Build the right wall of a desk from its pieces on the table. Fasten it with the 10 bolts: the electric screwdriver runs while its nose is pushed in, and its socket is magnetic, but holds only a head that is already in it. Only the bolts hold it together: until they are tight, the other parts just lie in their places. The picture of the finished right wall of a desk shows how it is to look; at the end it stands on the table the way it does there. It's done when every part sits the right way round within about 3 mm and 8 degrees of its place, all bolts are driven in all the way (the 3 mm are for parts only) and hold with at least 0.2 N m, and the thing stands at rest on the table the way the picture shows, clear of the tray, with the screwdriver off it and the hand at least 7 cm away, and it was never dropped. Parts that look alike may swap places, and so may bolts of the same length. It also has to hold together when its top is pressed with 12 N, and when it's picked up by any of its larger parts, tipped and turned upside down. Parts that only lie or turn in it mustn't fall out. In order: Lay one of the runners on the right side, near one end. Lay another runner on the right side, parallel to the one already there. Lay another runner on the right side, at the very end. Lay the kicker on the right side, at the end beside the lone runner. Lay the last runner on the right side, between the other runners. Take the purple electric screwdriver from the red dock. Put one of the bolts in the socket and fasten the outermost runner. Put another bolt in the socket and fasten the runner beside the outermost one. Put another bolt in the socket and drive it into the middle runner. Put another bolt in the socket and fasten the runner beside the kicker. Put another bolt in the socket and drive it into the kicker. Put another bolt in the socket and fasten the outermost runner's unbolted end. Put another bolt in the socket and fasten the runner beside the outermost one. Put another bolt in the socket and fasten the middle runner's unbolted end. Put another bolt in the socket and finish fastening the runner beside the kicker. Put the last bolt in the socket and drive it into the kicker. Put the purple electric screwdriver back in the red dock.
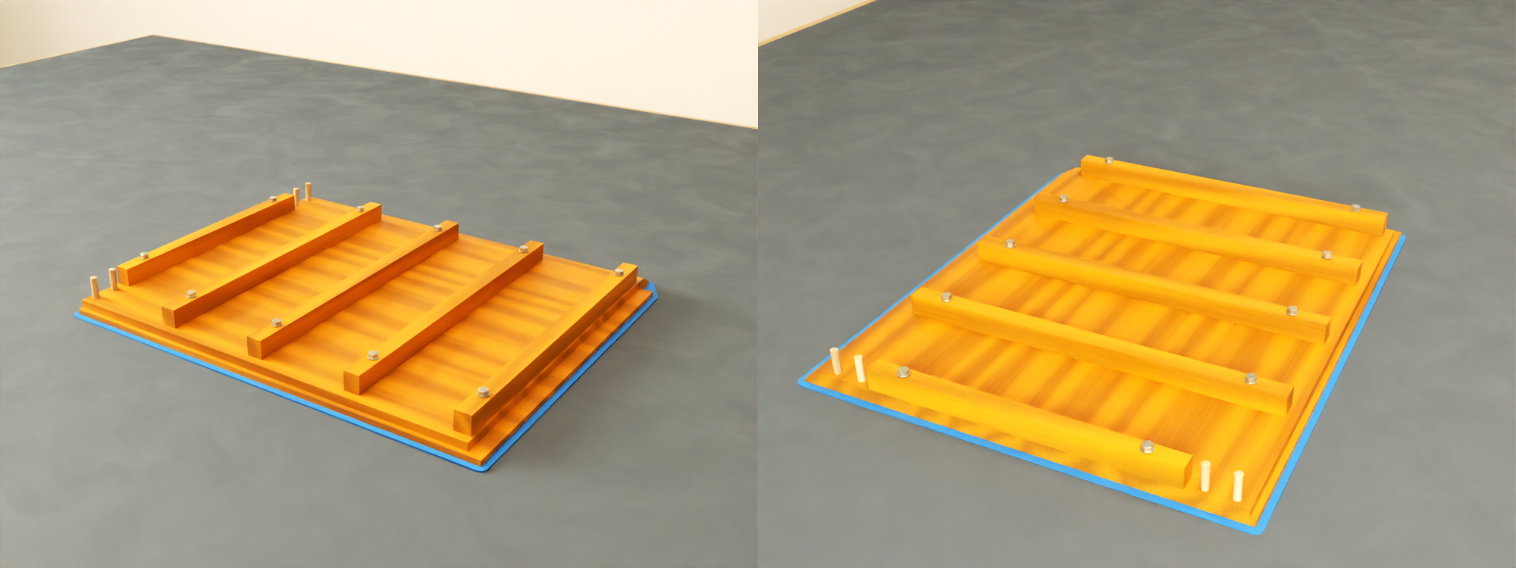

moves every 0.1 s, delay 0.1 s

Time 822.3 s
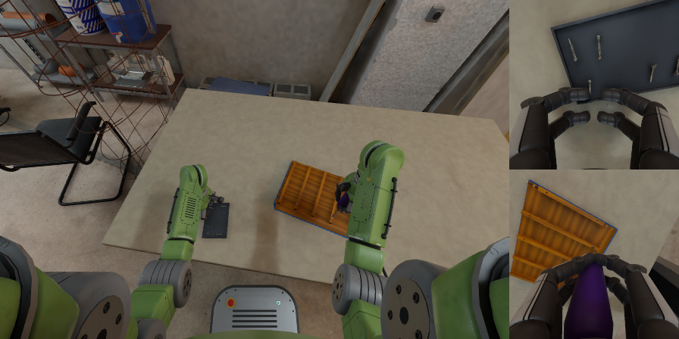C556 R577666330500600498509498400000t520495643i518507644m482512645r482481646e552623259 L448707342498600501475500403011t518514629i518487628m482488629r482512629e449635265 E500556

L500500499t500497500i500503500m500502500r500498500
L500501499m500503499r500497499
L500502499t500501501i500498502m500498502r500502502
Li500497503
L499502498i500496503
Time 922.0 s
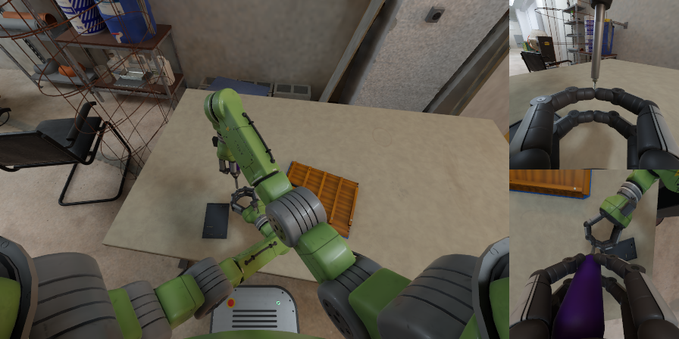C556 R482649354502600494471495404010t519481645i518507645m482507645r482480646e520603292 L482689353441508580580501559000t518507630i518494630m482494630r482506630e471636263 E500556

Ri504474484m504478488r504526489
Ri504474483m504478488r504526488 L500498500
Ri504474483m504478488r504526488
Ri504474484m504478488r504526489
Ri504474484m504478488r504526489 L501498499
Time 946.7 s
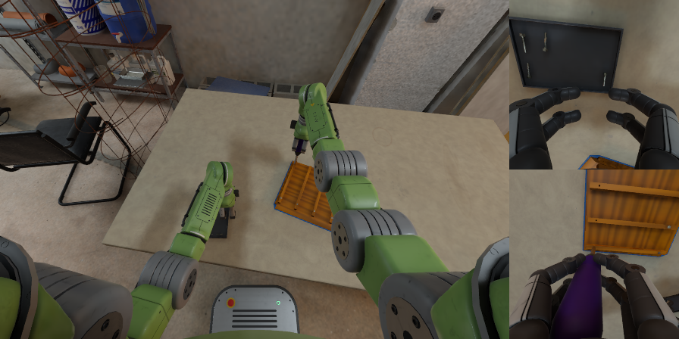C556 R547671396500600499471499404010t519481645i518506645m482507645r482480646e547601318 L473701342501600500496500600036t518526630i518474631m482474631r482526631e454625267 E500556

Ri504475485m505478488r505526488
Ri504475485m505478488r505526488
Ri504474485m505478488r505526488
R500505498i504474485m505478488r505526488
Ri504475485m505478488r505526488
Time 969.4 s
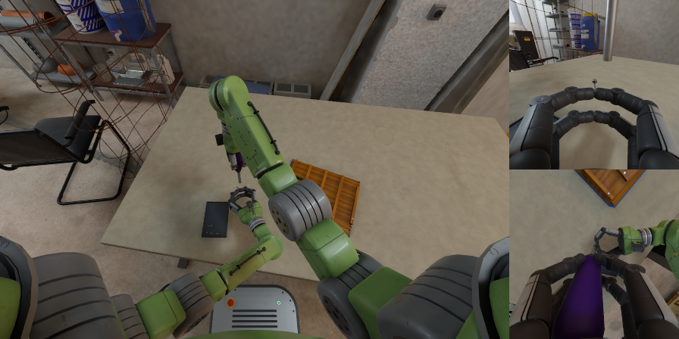C556 R484643356502600493532493405010t519481645i518506645m482507645r482480646e521598294 L483688353453510588588501547000t519506630i518493630m482494630r482506630e461639256 E500556

R496506496i505475485m505477486r506526488
R499502498i505475485m506477486r506526488
Ri505475485m506477486r506526488 L500499499
Ri505475485m506477486r506526488
Ri505475485m506477486r506526488
Ri505475485m506477486r506526488
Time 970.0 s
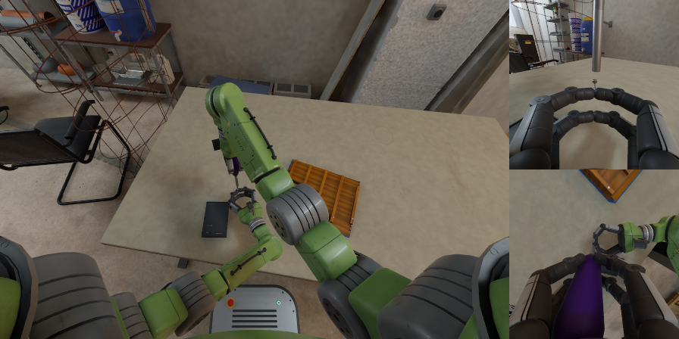C556 R482645355502600493532493405010t519481645i518506645m482507645r482480646e520601293 L483688353453509588588501547000t519506630i518493630m482494630r482506630e462639256 E500556

Ri505475485m506477486r506526488
Ri505475485m506477486r506526488
Ri505475485m506477486r506526488
Ri505475485m506477486r506526488
Ri505475485m506477486r506526488
Ri505475485m506477486r506526488
Ri505475485m506477486r506526488
Ri505475485m506477486r506526488
Ri505475485m506477486r506526488
Ri505475485m506477486r506526488 Lt500498499
Ri505475485m506477486r506526488
Ri505475485m506477486r506526488
Ri505475485m506477486r506526488
Ri505475485m506477486r506526488 Li500504497
Ri505475485m506477486r506526488
Ri505475485m506477486r506526488
Ri505475485m506477487r506526488
Ri505475485m506477487r506526488
Ri505475485m506477486r506526488
Ri505475485m506477486r506526488
Ri505475485m506477486r506526488
Ri505475485m506477487r506526488 L501497499
Ri505475485m506477487r506526488 L501495499
Ri505475485m506477487r506526488 L501494499
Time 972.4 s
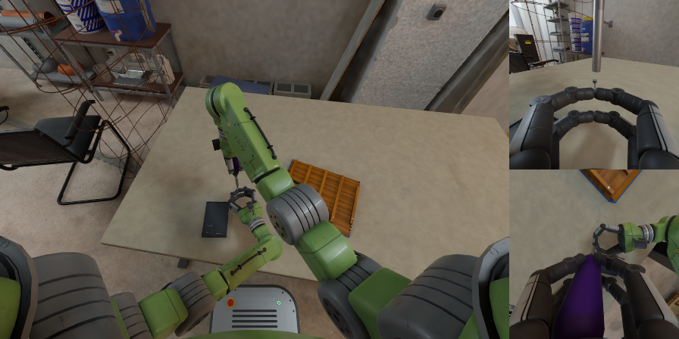C556 R482645355502600493532493405010t519481645i518506645m482507645r482480646e520601293 L483687353453509588588501547000t519506630i518493630m482494630r482506630e462639256 E500556

Ri506475485m506477486r506526488 L501495499
Ri506475485m506477486r506526488
Ri506475485m506477487r506526488
Ri506475485m506477487r506526488
Ri506475485m506477487r506526488
Ri506475485m506477486r506526488
Ri506475485m506477486r506526488
Ri506475485m506477487r506526488
Ri506475485m506477487r506526488
Ri506475485m506477487r506526488
Ri506475485m506477487r506526488
Ri506475485m506477487r506526488
Ri506475485m506477487r506526488
Ri506475485m506477487r506526488
Ri506475485m506477487r506526488
Ri506475485m506477487r506526488
Ri506475485m506477487r506526488
Ri506475485m506477487r506526488
Ri506475485m506477487r506526488
Ri506475485m506477487r506526488
Ri506475485m506477487r506526488
Ri506475485m506477487r506526488
Ri506475485m506477487r506526488
Ri506475485m506477487r506526488
Ri506475485m506477487r506526488
Ri506475485m506477487r506526488
Ri506475485m506477487r506526488
Ri506475485m506477487r506526488
Ri506475485m506477487r506526488
Ri506475485m506477487r506526488
Ri506475485m506477487r506526488 L500498499500499500500
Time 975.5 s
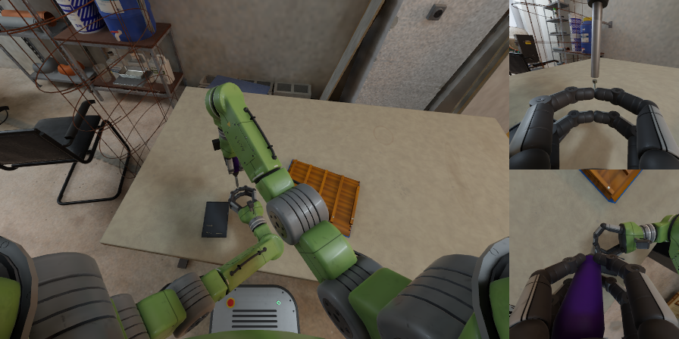C556 R482645355502600493532493405010t519481645i518506645m482507645r482480646e520601293 L483686353453509588588501547000t519506630i518493630m482494630r482506630e461639256 E500556

Ri506475485m506477487r506526488 L500498499500498500500
Ri506475485m506477487r506526488 L500497499
Ri506475485m506477487r506526488 L500497499
Ri506475485m506477487r506526488 L500496499
Ri506475485m506477487r506526488 L500497499
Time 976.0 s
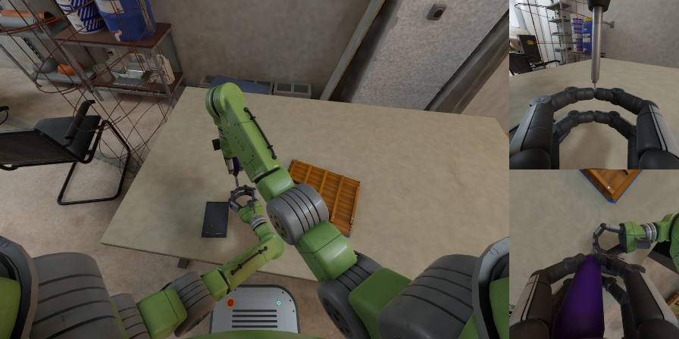C556 R482645355502600493532493405010t519481645i518506645m482507645r482480646e520601293 L483685353452509587588501548000t519506630i518493630m482494630r482506630e462639256 E500556

Ri506475485m506477487r506526488 L500497499
Ri506475485m506477487r506526488
Ri506475485m506477487r506526488 Lt500498500
Ri506475485m506477487r506526488 L501499499
Ri506475485m506477487r506526488
Ri506475485m506477487r506526488 L501499500i500505497
Ri506475485m506477487r506526488
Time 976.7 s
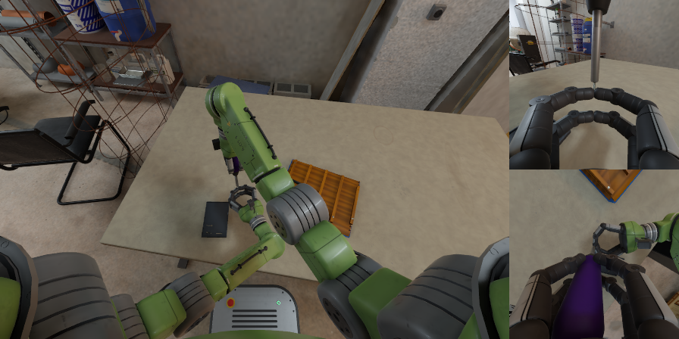C556 R482645355501600493532493405010t519481645i518506645m482507645r482480646e520600293 L483684353452509587588501548000t519506630i518493630m482494630r482506630e462639256 E500556

Ri506475485m506477487r506526488
Ri506475485m506477487r506526488
Ri506475485m506477487r506526488
Ri506475485m506477487r506526488
Ri506475485m506477487r506526488
Ri506475485m506477487r506526488
Ri506475485m506477487r506526488
Ri506475485m506477487r506526488
Ri506475485m506477487r506526488
Ri506475485m506477487r506526488
Ri506475485m506477487r506526488
Ri506475485m506477487r506526488
Ri506475485m506477487r506526488
Ri506475485m506477487r506526488
Ri506475485m506477487r506526488
Ri506475485m506477487r506526488
Ri506475485m506477487r506526488
Ri506475485m506477487r506526488
Ri506475485m506477487r506526488
Ri506475485m506477487r506526488
Ri506475485m506477487r506526488
Ri506475485m506477487r506526488
Ri506475485m506477487r506526488
Ri506475485m506477487r506526488
Ri506475485m506477487r506526488
Ri506475485m506477487r506526488
Ri506475485m506477487r506526488
Ri506475485m506477487r506526488
Ri506475485m506477487r506526488
Ri506475485m506477487r506526488
Ri506475485m506477487r506526488
Ri506475485m506477487r506526488
Ri506475485m506477487r506526488
Ri506475485m506477487r506526488
Ri506475485m506477487r506526488
Ri506475485m506477487r506526488
Ri506475485m506477487r506526488
Ri506475485m506477487r506526488
Ri506475485m506477487r506526488
Ri506475485m506477487r506526488
Ri506475485m506477487r506526488
Ri506475485m506477487r506526488
Ri506475485m506477487r506526488
R500497499i506475485m506477487r506526488
R500496499i506475485m506477487r506526488 L500500499
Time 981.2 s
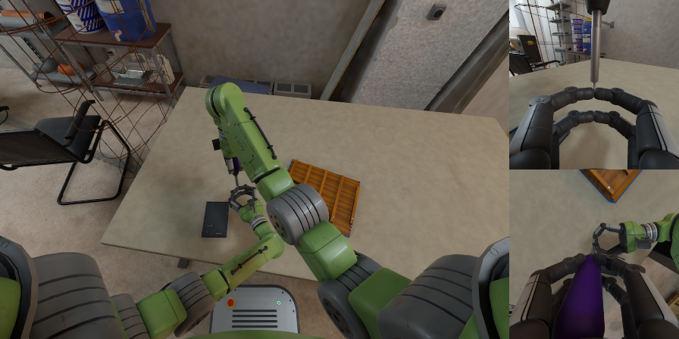C556 R482645355502600493532493405010t519481645i518506645m482507645r482480646e520601293 L483684353452509587588501548000t519506630i518493630m482494630r482506630e462639256 E500556

R499494499i506475485m506477487r506526488 L500502499
R499491499i506475485m506477487r506526488 L500504499
R499489499i506475485m506477487r506526488 L500505499
R500488500i506475485m506477487r506526488 L500505499i501506496m500505498r500495498
R507490501i506475485m506477487r506526488e503489502 L496504499498502499500t500501500i500501499m500502499r500498499
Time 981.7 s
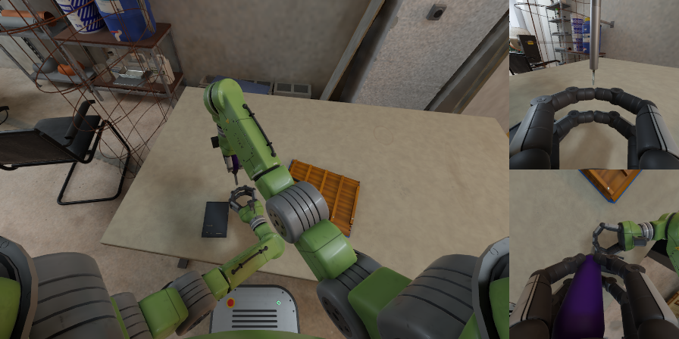C556 R482642355502600493532493405010t519481645i518506645m482507645r482480646e520599293 L483686353452509587588501548000t519505630i518495629m482494630r482506630e462639257 E500556

R520492503i506475485m506477487r506526488 L488502500492505497500i500499501m500499500r500501500e479498485
R534495506i506475485m506477487r506526488e517492499 L480500498488508492500t500507500i500493501m500494500r500506500
R544498510i506475485m506477487r506526488 L476498495486509485500m500494500r500506500e459496464
R548497515i506475485m506477487r506526488 L478496492489504476500m500495501
R549501517500500500500i506475485m506477487r506526488 L483498489494496467500t500503501i500496501m500496501r500504501
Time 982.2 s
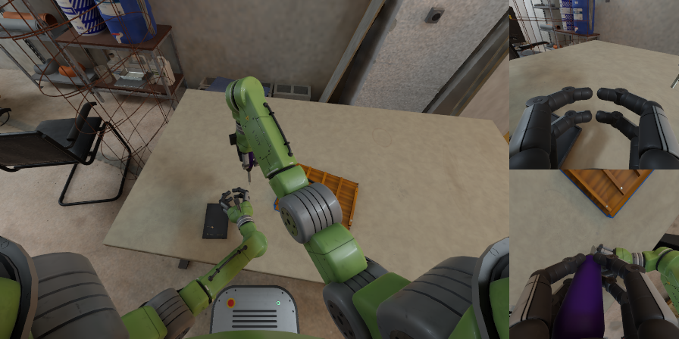C556 R494644358501600494532494405010t519481645i518506645m482507645r482480646e526599292 L476691353462527588591497540005t519511630i518490630m482490630r482510630e451640247 E500556

R548500520i506475485m506477487r506526488 L489497489498487462500t500503500i500497500
R547505519501500500500i506475485m506477487r506526488 L492500488500482462500t500502500m500498500
R547508518502500501500i506475485m506477487r506526488 L494500488501479463500
R547509517i506475485m506477487r506526488 L495500487501477464500r500501500
R548509518502500500500i506475485m506477487r506526488 L495499488501475465500t500501500i500499500m500499500
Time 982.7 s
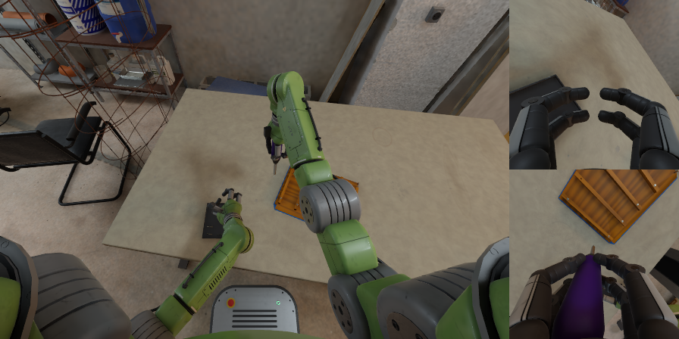C556 R521647369500600494532495405010t519481645i518506645m482507645r482480646e536599296 L469691347471555578556443560013t519515630i518486630m482486631r482514631e443638237 E500556

R548509518502500500500i506475485m506477487r506526488 L495499488500473466500r500501500
R548509519502500500500i506475485m506477487r506526488 L495499488500472468500i500499500m500499500r500501500
R547510519502500500500i506475485m506477487r506526488 L495499488500471469500
R547509518502500501500i506475485m506477487r506526488 L496499487500469470500
R546508517502500501500i506475485m506477487r506526488 L496500487500468471500
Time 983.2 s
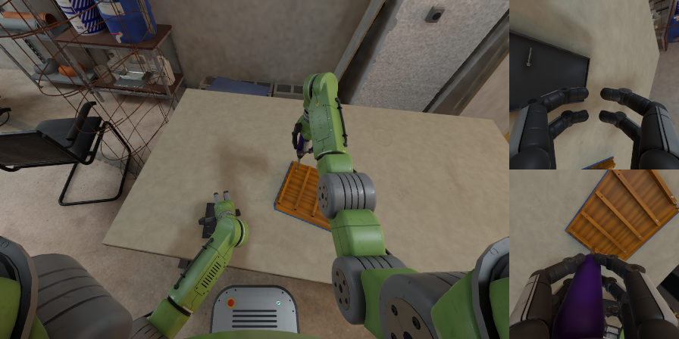C556 R546653380499600496532497405010t519481645i518506645m482507645r482480646e547601303 L466692340473572564481430569014t519515630i518485630m482485631r482515631e442637234 E500556

R540507515502500500500i506475485m506477487r506526488 L496500487500468472500t500501500i500499500m500499500r500501500
R529508511i506475485m506477487r506526488 L495500488499467474500
R516507507i506475485m506477487r506526488 L494500488499465475500
R506502503i506475485m506477487r506526488 L494500489499464476500
Ri506475485m506477487r506526488 L495500488498464477500
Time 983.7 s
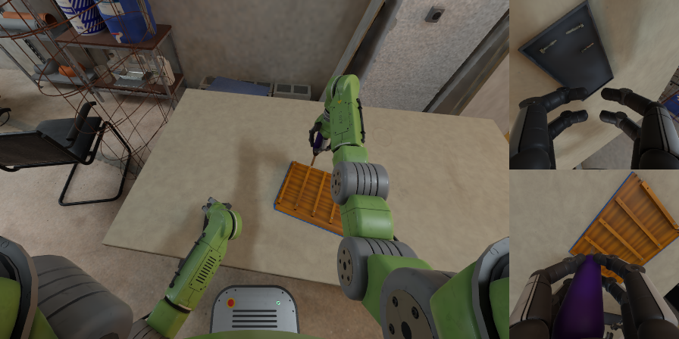C556 R562658386498600497532498405010t519481645i518506645m482507645r482480646e555600309 L463693333477584548418457536016t519516630i518484631m482484631r482516631e442637233 E500556

Ri506475485m506477487r506526488 L496500488498463479500
R498498498501500500500i506475485m506477487r506526488 L496500488497462481500t500501500i500499500m500499500r500501500
R499498499i506475485m506477487r506526488 L495500488497461482500
Ri506475485m506477487r506526488 L495500489497460483500
Ri506475485m506477487r506526488 L495500489496460485500
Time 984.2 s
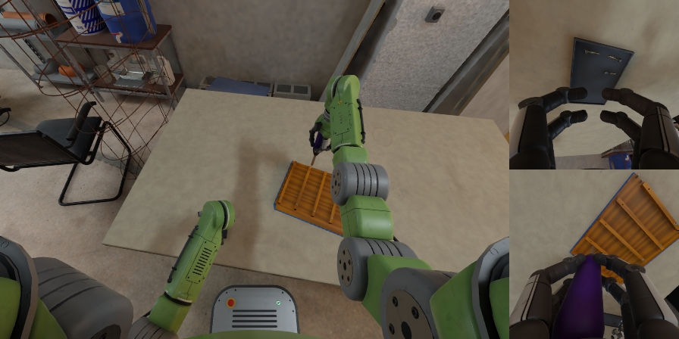C556 R562658386498600498532499405010t519481645i518506645m482507645r482480646e555600309 L462694326483594531404491472018t519517630i518483631m482483631r482517631e444638235 E500556

Ri506475485m506477487r506526488 L495500489496460487500i500499500m500499500r500501500
Ri506475485m506477487r507526488 L495500489496459488500
Ri506475485m506477487r507526488 L495500488496459490500
Ri506475485m506477487r507526488 L495501488495458491500
Ri506475485m506477487r507526488 L495504488494459493500t500501501
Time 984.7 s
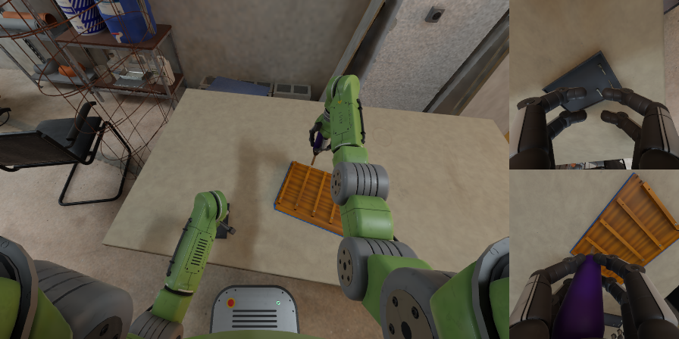C556 R562658386498600498532499405010t519481645i518506645m482507645r482480646e555600309 L460694320488598513448505415019t519517630i518482631m482482631r482518631e447638238 E500556

Ri506475485m506477487r507526488 L496509488494461494500
Ri506475485m506477487r507526488 L497513490496471497500t500501500
Ri506475485m506477487r507526488 L498515494498485499500
Ri506475485m506477487r507526488 L499511497
Ri506475485m506477487r507526488 L499505498
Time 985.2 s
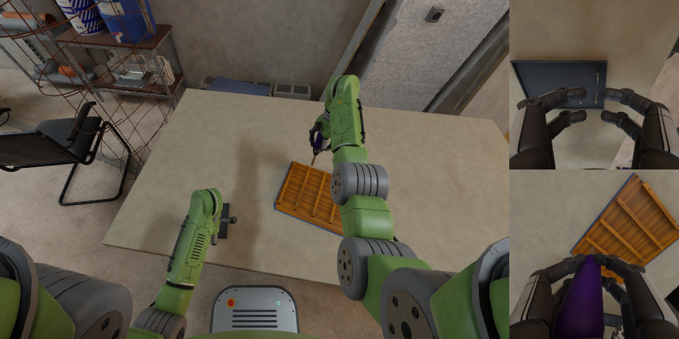C556 R562658386498600498532499405010t519481645i518506645m482507645r482480646e555600309 L459700316492600501496500400020t519518631i518482631m482482631r482518631e448640240 E500556

Ri506475485m506477487r507526488
Ri506475485m506477487r507526488 L500500499
Ri506475485m506477487r507526488
Ri506475485m506477487r507526488
Ri506475485m506477487r507526488
R500499499i506475485m506477487r507526488
R500503499i506475485m506477487r507526488
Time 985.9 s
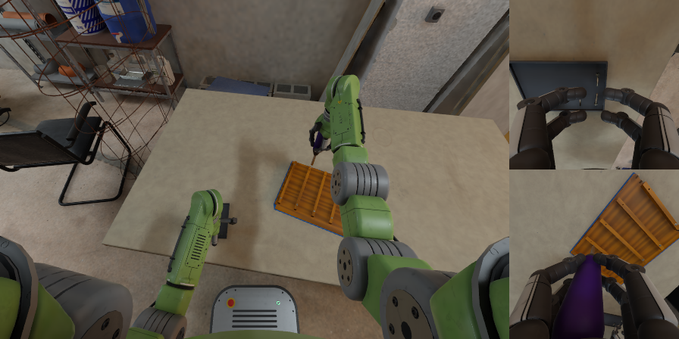C556 R562658386498600498532499405010t519481645i518506645m482507645r482480646e555600309 L459701315492600501496500400020t519518630i518482631m482482631r482518631e448640240 E500556

R499506499i506475485m506477487r507526488
R499506499i506475485m506477487r507526488
R499505500i506475485m506477487r507526488
R500505499i506475485m506477487r507526488
R500503499i506475485m507477487r507526488
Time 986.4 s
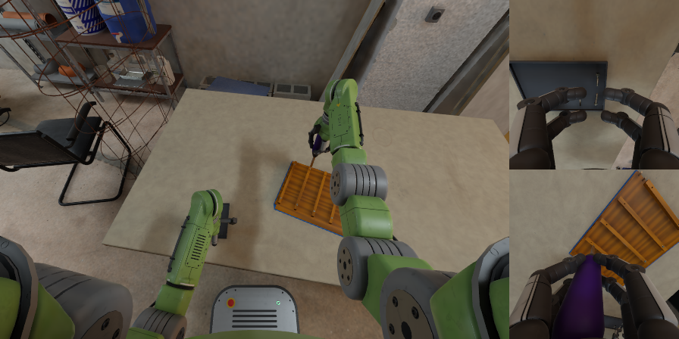C556 R562661386498600498532499405010t519481645i518506645m482507645r482480646e555602309 L459701315492600501496500400020t519518630i518482631m482482631r482518631e448640240 E500556

R500501499i506475485m507477487r507526488
R499500499i506475485m507477487r507526488
Ri506475485m507477487r507526488
Ri506475485m507477487r507526488
Ri506475485m507477487r507526488
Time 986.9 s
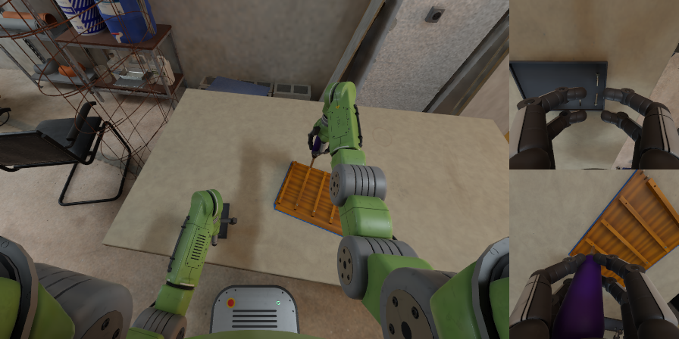C556 R562663387498600498532499405010t519481645i518506645m482507645r482480646e555602309 L459701315492600501496500400020t519518630i518482631m482482631r482518631e448640240 E500556

R500498499i506475485m507477487r507526488
Ri506475485m507477487r507526488
Ri506475485m507477487r507526488
Ri506475485m507477487r507526488
Ri506475485m507477487r507526488
Ri506475485m507477487r507526488
Ri506475485m507477487r507526488
Ri506475485m507477487r507526488
Ri506475485m507477487r507526488
Ri506475485m507477487r507526488
Ri506475485m507477487r507526488
Ri506475485m507477487r507526488
Ri506475485m507477487r507526488
Ri506475485m507477487r507526488
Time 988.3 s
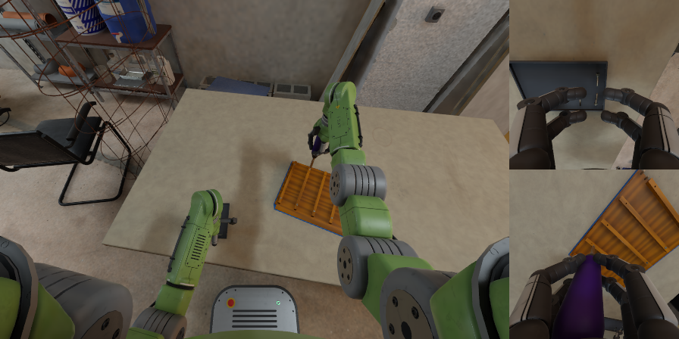C556 R562663387498600498532499405010t519481645i518506645m482507645r482480646e555602309 L459701315492600501496500400020t519518630i518482631m482482631r482518631e448640240 E500556

Ri506475485m507477487r507526488
Ri506475485m507477487r507526488
Ri506475485m507477487r507526488
Ri506475485m507477487r507526488
Ri506475485m507477487r507526488
Ri506475485m507477487r507526488
Ri506475485m507477487r507526488
Ri506475485m507477487r507526488
Ri506475485m507477487r507526488
Ri506475485m507477487r507526488
Ri507475485m507477487r507526488
Ri507475485m507477487r507526488
Ri507475485m507477487r507526488
Ri507475485m507477487r507526488
Ri507475485m507477487r507526488
Ri507475485m507477487r507526488
Ri507475485m507477487r507526488
Ri507475485m507477487r507526488
Ri507475485m507477487r507526488
R500497500i507475485m507477487r507526488
R501498503i507475485m507477487r507526488
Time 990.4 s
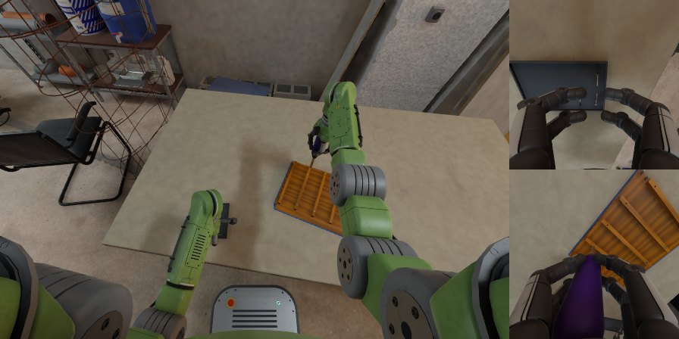C556 R562663387498600498532499405010t519481645i518506645m482507645r482480646e555602309 L459701315492600501496500400020t519518630i518482631m482482631r482518631e448640240 E500556

R502498504i507475485m507477487r507526488
R501499503i507475485m507477487r507526488
R500499501i507475485m507477487r507526488
R500500499i507475485m507477487r507526488
R500500498i507475485m507477487r507526488
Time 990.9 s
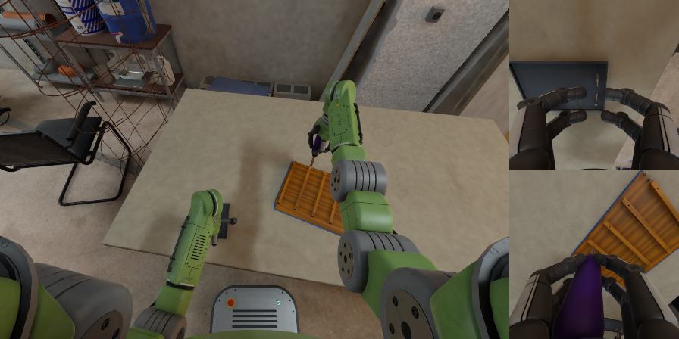C556 R563664389498600498532499405010t519481645i518506645m482507645r482480646e555601311 L459701315492600501496500400020t519518630i518482631m482482631r482518631e448640240 E500556

R500501499i507475485m507477487r507526488
R499502499i507475485m507477487r507526488
R499501499i507475485m507477487r507526488
R499501499i507475485m507477487r507526488
R500500498i507475485m507477487r507526488
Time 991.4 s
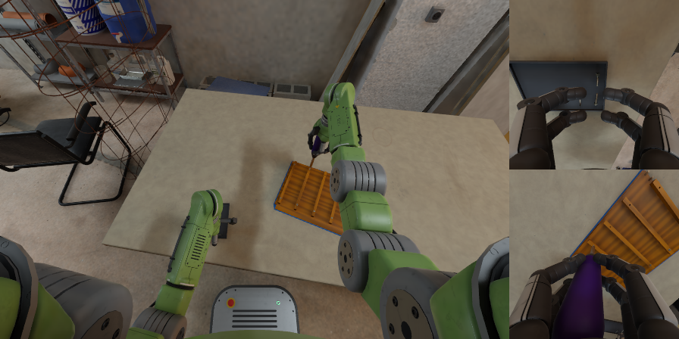C556 R563666389498600498532499405010t519481645i518506645m482507645r482480646e555602311 L459701315492600501496500400020t519518630i518482631m482482631r482518631e448640240 E500556

R500500498i507475485m507477487r507526488
Ri507475485m507477487r507526488
R499499499i507475485m507477487r507526488
R500499499i507475485m507477487r507526488
R500500499i507475485m507477487r507526488
